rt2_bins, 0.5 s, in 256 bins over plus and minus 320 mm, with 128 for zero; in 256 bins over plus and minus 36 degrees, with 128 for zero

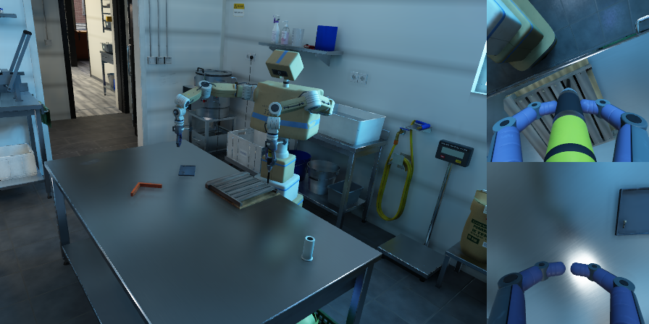R 442 -520 93, 0 1 -100, 85 52 1, 6, tips 0 -11 130, 0 11 130. L 468 160 163, -1 1 -100, 64 77 0, 25, tips 0 22 130, 0 -20 131. Base. Camera 2124 973 894, -80 -47 -37, -53 84 7

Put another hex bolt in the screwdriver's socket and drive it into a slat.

0 128 128 128 128 128 128 243 128 128 128 128 128 128 128 127 128 128 128 128 234 128 128 128 128 128 128 128 128 128
